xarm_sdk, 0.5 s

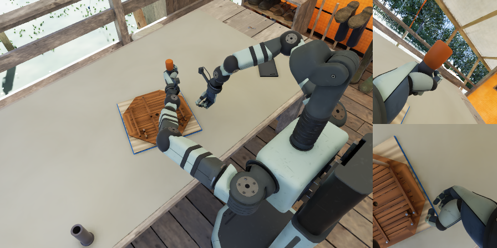R 533 -28 70, 20 82 -54, 5 -56 -83, 6, tips 14 26 90, 15 53 92, 5 37 62, -8 34 55. L 708 -66 168, 23 -97 5, -97 -24 0, 0, tips 30 -53 86, 17 -31 58, 5 -30 57, -8 -28 51. Base. Camera -74 531 994, 48 -39 -79, -66 -75 -4
right.set_servo_cartesian([532.7, -27.8, 70.2, -123.0, -8.7, -7.9])
right.set_gripper_position(62)
right.move_thumb(14.4, 26.4, 90.5)
right.move_index(14.7, 52.9, 91.6)
right.move_middle(5.1, 36.9, 62.2)
right.move_ring(-8.3, 33.9, 55.2)
left.set_servo_cartesian([708.3, -66.4, 167.8, 2.3, -87.0, 101.3])
left.set_gripper_position(0)
left.move_thumb(29.6, -53.4, 86.3)
left.move_index(16.6, -30.9, 57.7)
left.move_middle(4.5, -30.4, 57.0)
left.move_ring(-8.0, -28.4, 51.2)
base.move(0.0, 0.0, 0.0)

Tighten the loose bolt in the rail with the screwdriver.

right.set_servo_cartesian([533.5, -28.0, 69.7, -123.0, -8.6, -7.9])
right.set_gripper_position(63)
right.move_thumb(14.5, 26.5, 90.5)
right.move_index(14.8, 52.0, 91.5)
right.move_middle(4.8, 37.0, 61.7)
right.move_ring(-8.3, 33.6, 54.5)
left.set_servo_cartesian([708.1, -67.4, 160.9, 4.9, -86.7, 98.4])
left.set_gripper_position(6)
left.move_thumb(28.4, -55.4, 85.2)
left.move_index(17.6, -38.0, 46.9)
left.move_middle(4.1, -39.4, 48.0)
left.move_ring(-8.8, -38.4, 45.1)
